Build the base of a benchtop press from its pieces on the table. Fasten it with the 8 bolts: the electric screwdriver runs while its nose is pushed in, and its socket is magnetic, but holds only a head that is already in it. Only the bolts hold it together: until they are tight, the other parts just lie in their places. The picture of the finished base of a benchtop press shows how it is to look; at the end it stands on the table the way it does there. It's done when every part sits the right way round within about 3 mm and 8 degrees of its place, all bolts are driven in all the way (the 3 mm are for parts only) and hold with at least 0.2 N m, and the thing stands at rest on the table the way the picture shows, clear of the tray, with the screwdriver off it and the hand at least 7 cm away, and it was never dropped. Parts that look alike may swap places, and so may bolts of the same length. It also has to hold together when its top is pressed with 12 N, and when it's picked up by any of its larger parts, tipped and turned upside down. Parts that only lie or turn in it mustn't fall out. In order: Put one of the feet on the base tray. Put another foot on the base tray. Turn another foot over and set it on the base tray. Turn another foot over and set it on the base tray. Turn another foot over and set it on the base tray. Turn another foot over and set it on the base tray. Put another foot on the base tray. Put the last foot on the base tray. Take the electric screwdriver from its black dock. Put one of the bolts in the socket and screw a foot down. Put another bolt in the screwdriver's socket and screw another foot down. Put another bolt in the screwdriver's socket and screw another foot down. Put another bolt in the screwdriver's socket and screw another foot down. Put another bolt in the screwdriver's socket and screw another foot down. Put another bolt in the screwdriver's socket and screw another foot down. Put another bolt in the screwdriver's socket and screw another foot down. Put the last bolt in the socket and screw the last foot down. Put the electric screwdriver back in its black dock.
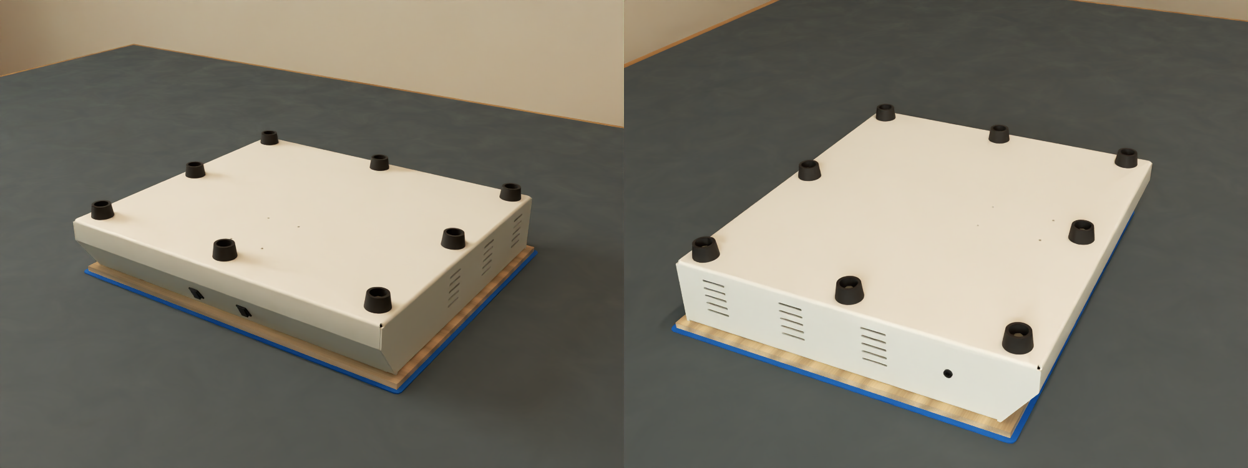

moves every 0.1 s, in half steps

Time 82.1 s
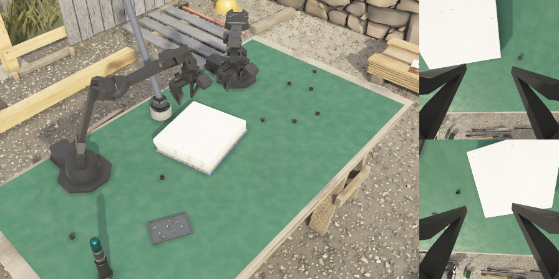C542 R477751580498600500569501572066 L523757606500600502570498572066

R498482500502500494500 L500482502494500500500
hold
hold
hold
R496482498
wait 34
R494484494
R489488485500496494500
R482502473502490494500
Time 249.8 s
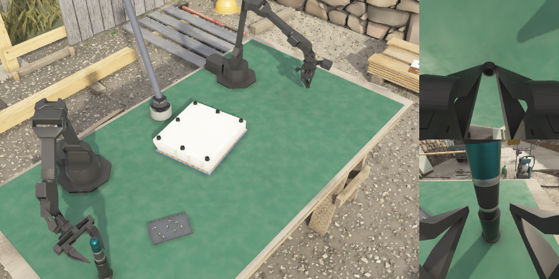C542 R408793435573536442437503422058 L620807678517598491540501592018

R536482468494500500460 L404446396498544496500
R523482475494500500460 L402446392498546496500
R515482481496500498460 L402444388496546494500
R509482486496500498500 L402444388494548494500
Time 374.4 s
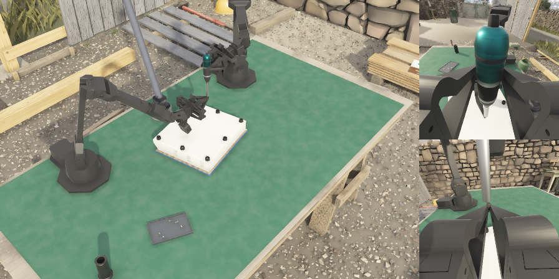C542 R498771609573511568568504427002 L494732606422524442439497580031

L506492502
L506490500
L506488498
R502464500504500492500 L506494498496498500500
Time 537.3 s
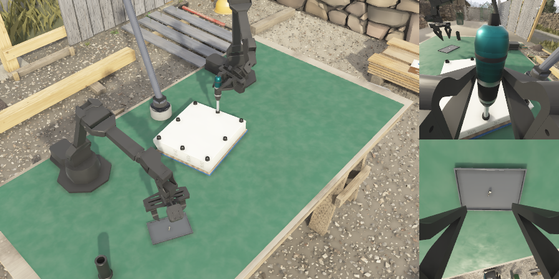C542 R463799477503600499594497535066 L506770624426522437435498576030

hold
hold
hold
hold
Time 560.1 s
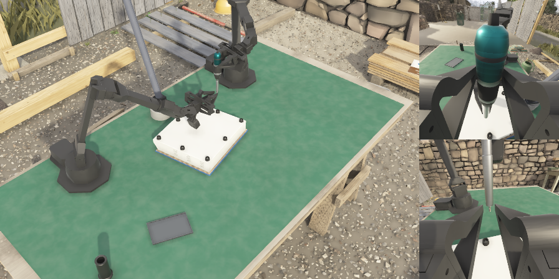C542 R506772617571512570570504428017 L505736616426522437435497576030

R453448441501498488500 L489448509486504503500
R442440429501498486500 L481444521482506501500
R431432418501496484500 L468452538480510501500
R419436407499496484517 L451466557480518501500
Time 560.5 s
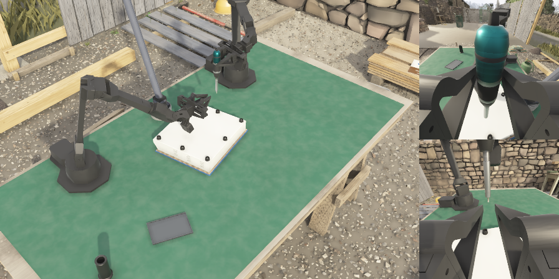C542 R498769608570511570571501429017 L504734617425520437436500577030

R410440401499496486500 L436496574484524501500
R406450398499498486500 L425522584488528501500
R404458398499500488500 L421544588494530502500
R402470398499500490500 L421560584498530502500
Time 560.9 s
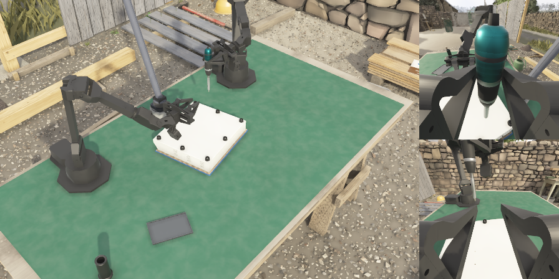C542 R484764593570508571572496430034 L494739628417519447447504585030

R400480398498502492500 L426574576504530502500
R402492400498506496500 L436574562506526502500
R405506404500508500500 L449568547508520504500
R417520417504506504500 L462560530506514504500
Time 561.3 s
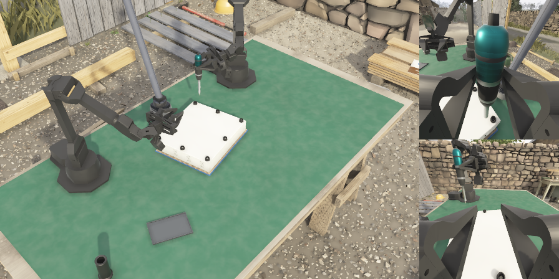C542 R469764577572509569570495429034 L484753639410521461460501592030

R432534432507504510500 L473548516504508504500
R451536451507502510500 L480532507
R468528470508500508500 L486518503500502504500
R481516485506500506500 L490506499
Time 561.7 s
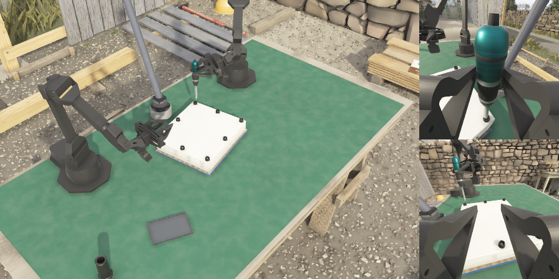C542 R460770567572511568569501427034 L480761641409522465464499593030

R490508493
hold
hold
hold
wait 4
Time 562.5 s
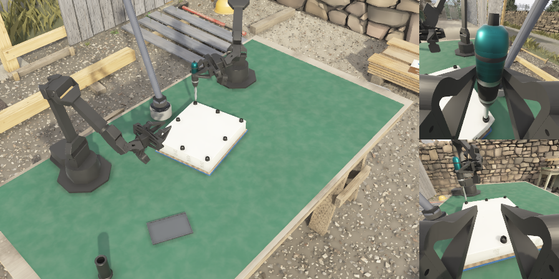C542 R459772567572512569569503427034 L480763641409522465464498593030

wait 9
L496492500
L494496500
L494502500
L494504500
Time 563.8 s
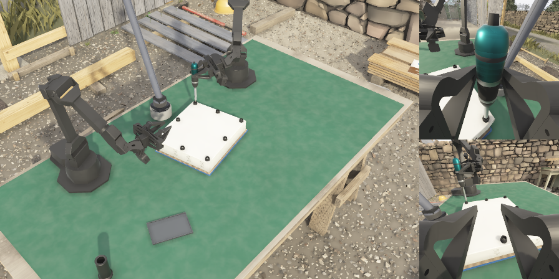C542 R459772567572512569569503427034 L480764641409522465464498593030

L494504500
L494500500
L494496500
L494494500
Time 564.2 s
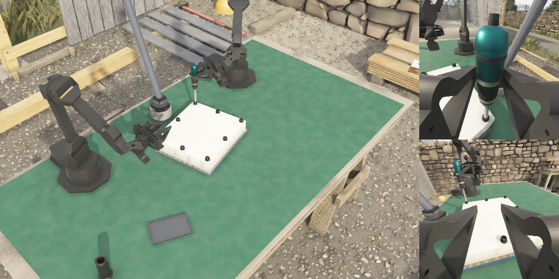C542 R459772567572512569569503427034 L480766641409522465464498593030

L496494500
L496494500496500502500
L496494500498500504500
L496494500500500504500
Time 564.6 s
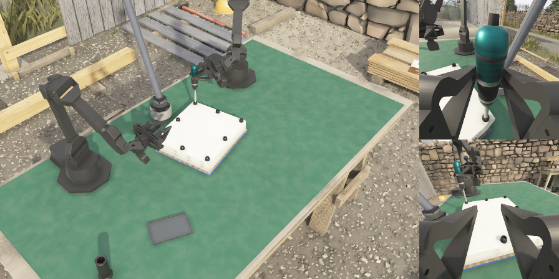C542 R459772567572512569569503427034 L480767641409522465464498593030

L496494500
L496492498498500502500
hold
L496490500
L496490500496502502500
L496490500494502502500
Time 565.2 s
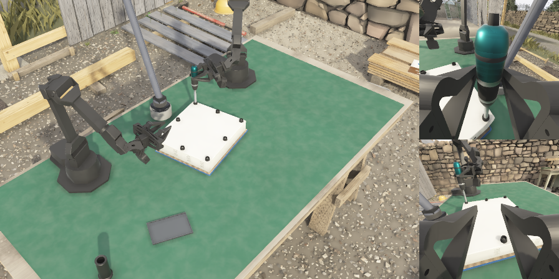C542 R459772567572512569569503427034 L480767641409522465463498593030

L496490500496502504500
L496490500500500504500
L496488500500500504500
L496488500498500504500
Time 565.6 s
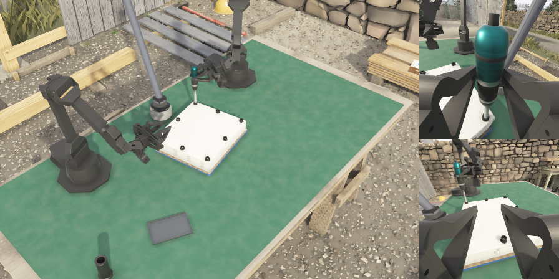C542 R459772567572512569569503427034 L479768641409522465464498593030

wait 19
L496494502
L496498502500502502500
L498508504500502500500
L498514504504502498500
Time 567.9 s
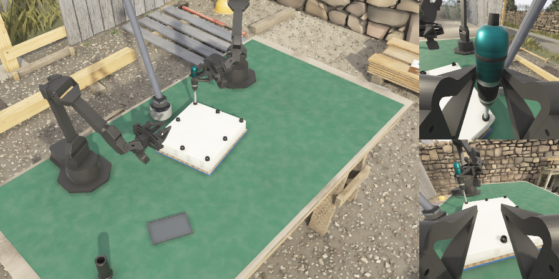C542 R459772567572512569569504427034 L479768641409522465464498593030

L498516504
L498516504
hold
hold
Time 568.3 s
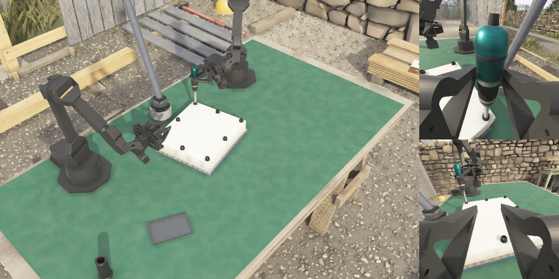C542 R459772567572512569569504427034 L479769641409522465464498593030

L498512506
hold
L498512506
hold
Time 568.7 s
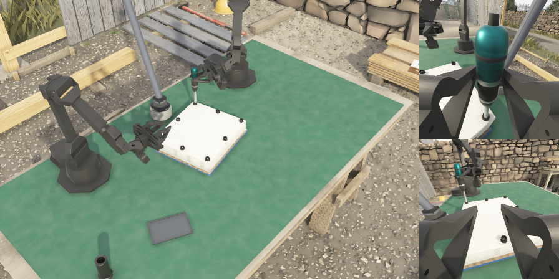C542 R459772567572512569569504427034 L479769641409522465464498593030

L498512506
hold
L498512506
hold
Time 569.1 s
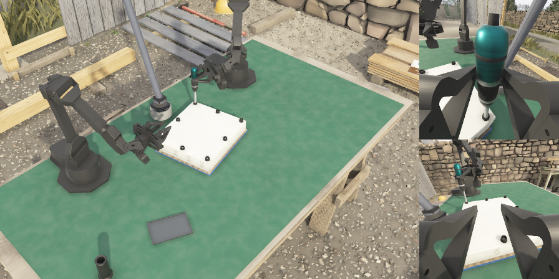C542 R459772567572512569569504427034 L480769641409522465464498593030

L498512506
hold
L498512506
hold
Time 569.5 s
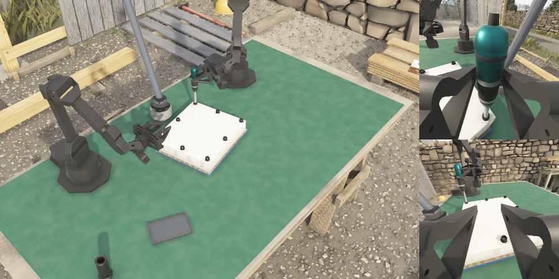C542 R458772567572512569569504427034 L480769641409522465464498593030

L498512506
hold
L498512508
hold
